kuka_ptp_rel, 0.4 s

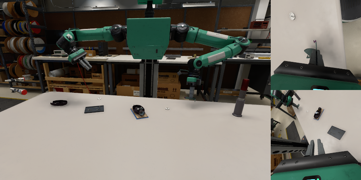R joints 32 88 -42 116 -53 65 -46, 433 -350 1006, 0 70 -71, 87 -35 -34, 12. L joints 40 75 -76 136 -136 68 130, 376 315 828, 24 -3 -97, -86 46 -22, 3. Torso joints 666. Base. Camera 1291 103 1170, -93 -16 -33, -17 99 0

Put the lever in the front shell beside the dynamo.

R: PTP_REL {A1 -0.92, A2 0.70, A3 0.76, A4 -0.67, A5 1.46, A6 0.19, A7 -26.99}
L: PTP_REL {A1 8.92, A2 -8.03, A3 -1.88, A4 -0.06, A5 6.35, A6 9.47, A7 -27.91}
L: GRIP(0.0)
SET_torso({t1 -1.9})
